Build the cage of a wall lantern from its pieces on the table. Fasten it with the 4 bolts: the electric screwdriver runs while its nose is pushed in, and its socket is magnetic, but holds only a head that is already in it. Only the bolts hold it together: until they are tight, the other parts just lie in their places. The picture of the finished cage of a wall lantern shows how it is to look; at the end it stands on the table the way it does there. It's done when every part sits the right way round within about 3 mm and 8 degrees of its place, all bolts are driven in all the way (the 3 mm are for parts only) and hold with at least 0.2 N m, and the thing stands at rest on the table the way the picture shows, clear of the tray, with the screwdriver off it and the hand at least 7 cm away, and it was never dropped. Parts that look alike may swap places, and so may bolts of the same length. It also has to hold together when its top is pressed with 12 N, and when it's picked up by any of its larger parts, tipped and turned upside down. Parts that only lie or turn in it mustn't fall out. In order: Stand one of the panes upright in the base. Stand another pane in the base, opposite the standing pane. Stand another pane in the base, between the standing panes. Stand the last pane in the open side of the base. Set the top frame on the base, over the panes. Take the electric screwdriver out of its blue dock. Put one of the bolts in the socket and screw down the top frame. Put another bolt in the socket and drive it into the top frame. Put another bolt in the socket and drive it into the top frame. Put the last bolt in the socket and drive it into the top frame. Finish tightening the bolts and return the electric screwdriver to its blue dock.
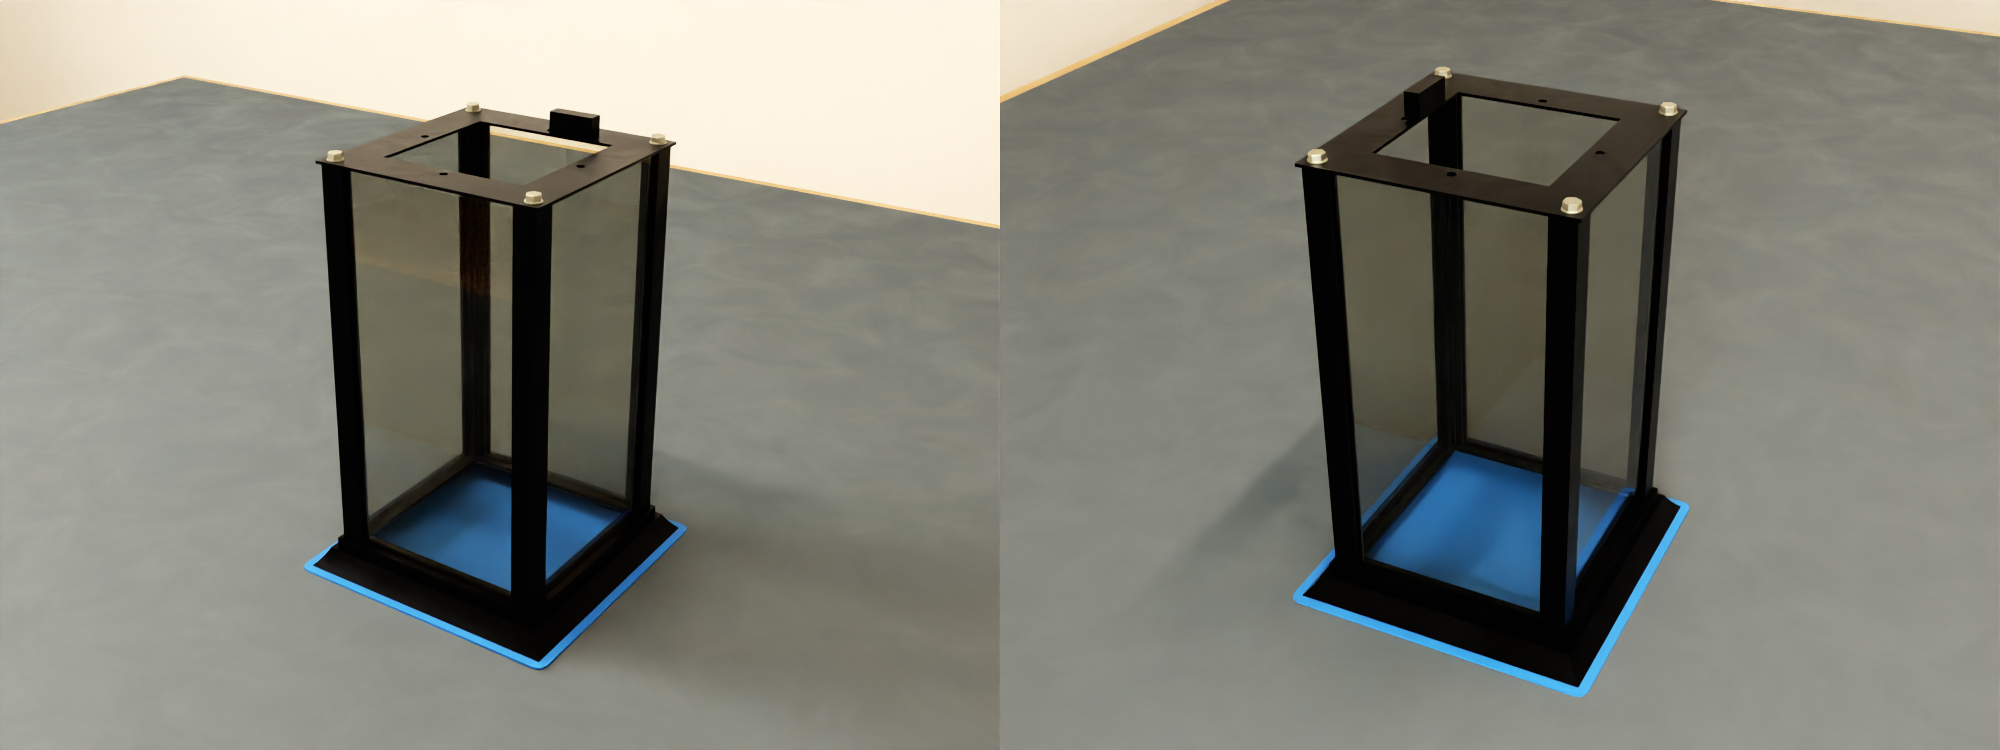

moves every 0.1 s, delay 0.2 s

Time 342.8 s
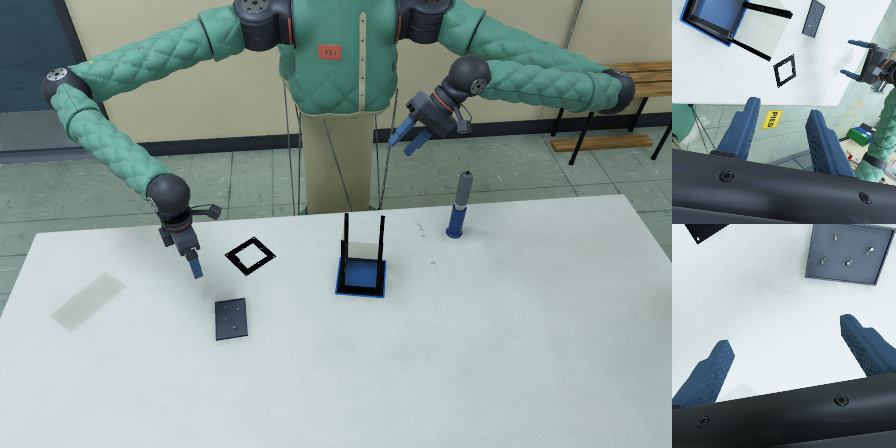C545 R410739456500600500553500415100e325677551 L536683491434572481430431482044e679681553

R451513499500491501500
R452512499500491500500
R450512499500492500500
R452512498499492500505
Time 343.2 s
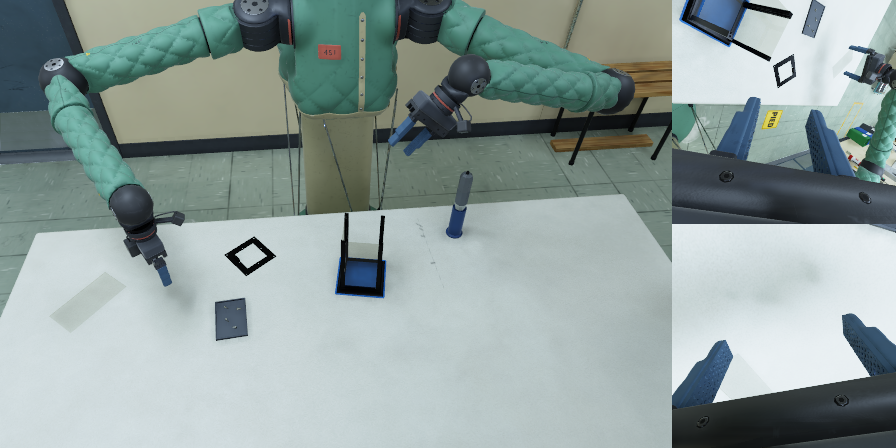C545 R388746455500600500563500423104e320676562 L536683491434572481430431482044e679681553

R451512498499491501500
R451512498500491501500
R450512499500491500497
R453512499499492500500
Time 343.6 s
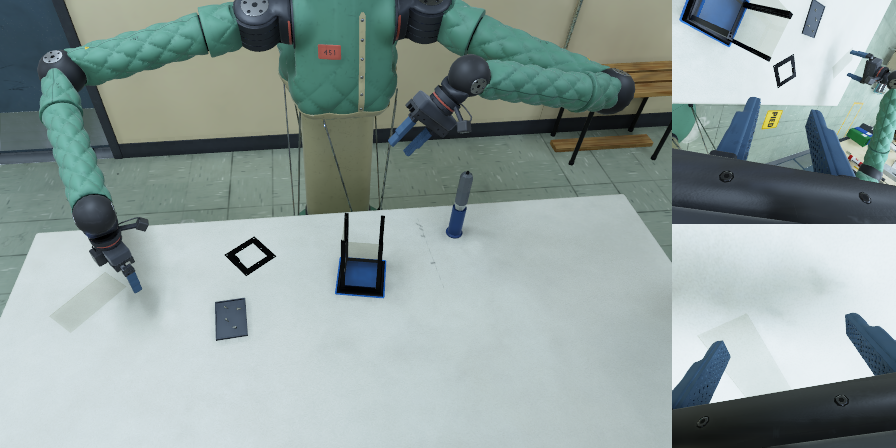C545 R369752455501600500572499430109e317674569 L536683491434572481430431482044e679681553

R457511499499493501500
R463509500500493501500e500500497
R475505500500495500500 Le498503496
R483499499500497500500
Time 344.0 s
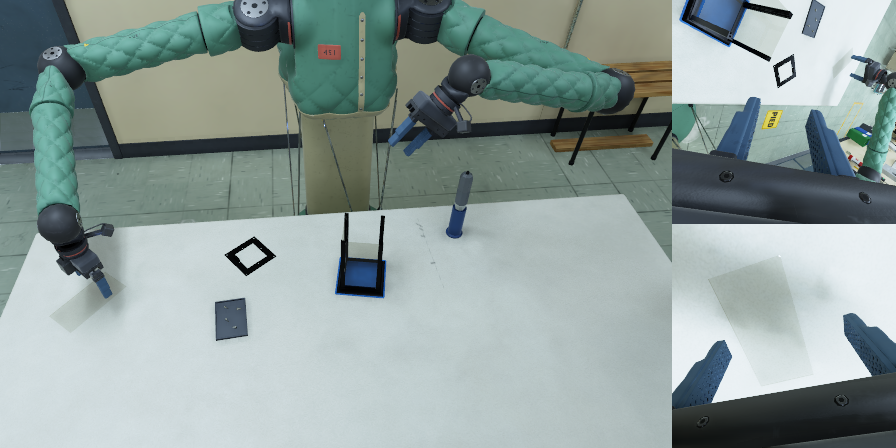C545 R346758454501600500581499441106e316674573 L536683491434572481430431482044e679681553

R492497500
hold
hold
hold
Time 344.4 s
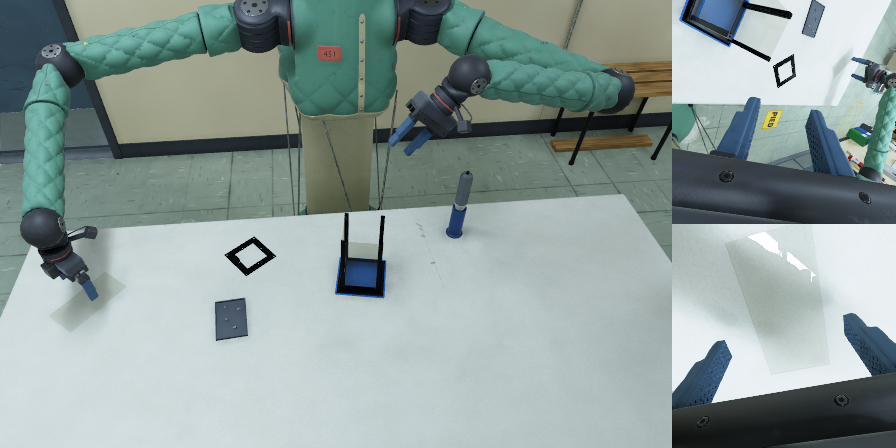C545 R338760454501600500584499445106e316672574 L536683491434572481430431482044e679682553

hold
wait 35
R501501501499500501503
R501507501
R502515501500500500492
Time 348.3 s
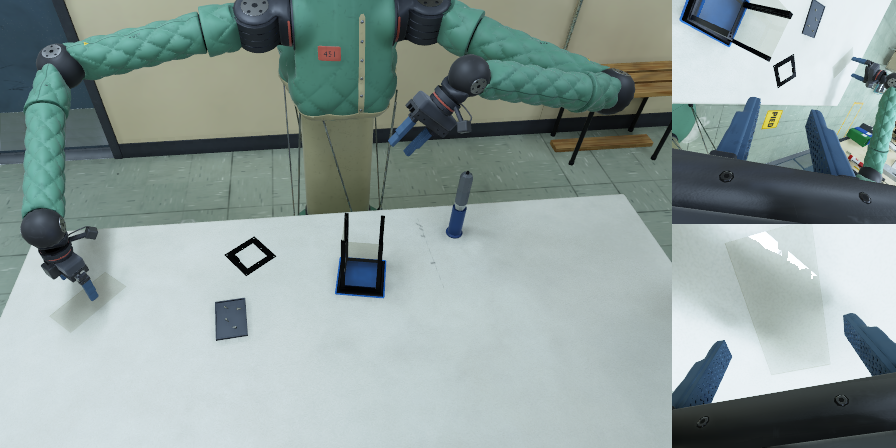C545 R338760453501600500584499445106e316672574 L536683491434572481430431482044e679682553

R502523500
R502525500
R502520500
R502513501
